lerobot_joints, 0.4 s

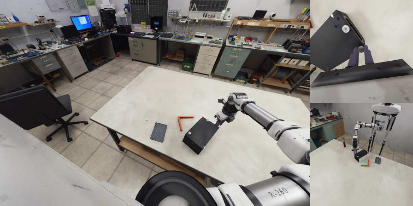R joints 60 98 -106 87 -81 75 -20, 782 -177 128, 0 0 -100, 71 -71 0, 17. Torso joints 682. Base. Head 25 45. Camera 244 35 716, 64 30 -70, 43 -90 0
{"j1.pos": 59.6, "j2.pos": 97.6, "j3.pos": -105.9, "j4.pos": 86.7, "j5.pos": -81.2, "j6.pos": 74.8, "j7.pos": -20.2, "grip.pos": 15, "t1.pos": 681.8, "forward.pos": 0.0, "left.pos": 0.0, "turn_left.pos": 0.0, "pan.pos": 25.3, "tilt.pos": 44.8}

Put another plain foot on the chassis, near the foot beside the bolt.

{"j1.pos": 59.2, "j2.pos": 96.9, "j3.pos": -106.5, "j4.pos": 86.9, "j5.pos": -81.9, "j6.pos": 74.1, "j7.pos": -19.5, "grip.pos": 9, "t1.pos": 681.9, "forward.pos": 0.0, "left.pos": 0.0, "turn_left.pos": 0.0, "pan.pos": 25.2, "tilt.pos": 44.8}
